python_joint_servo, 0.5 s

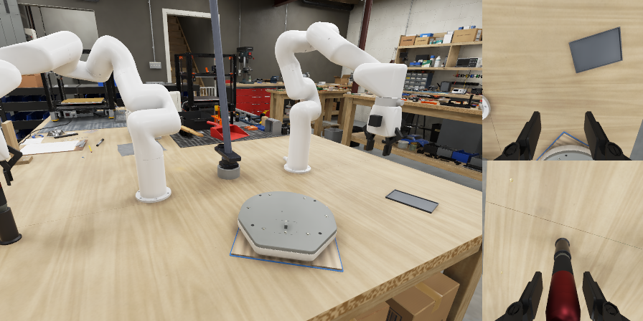R joints 13 -45 -75 130 -47 72 126, 172 -724 180, -2 0 -100, -29 96 1, 56. L joints 156 23 -171 146 4 57 72, 391 419 191, 0 1 -100, 100 0 0, 60. Camera 978 -419 456, -84 41 -34, 43 90 2
right.servo_j([0.231, -0.783, -1.308, 2.274, -0.813, 1.261, 2.192])
right.gripper.move(0.056)
left.servo_j([2.721, 0.399, -2.989, 2.540, 0.066, 0.993, 1.259])
left.gripper.move(0.060)

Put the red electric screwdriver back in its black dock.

right.servo_j([0.202, -0.786, -1.218, 2.213, -0.762, 1.352, 2.180])
left.servo_j([2.721, 0.399, -2.989, 2.539, 0.066, 0.994, 1.259])
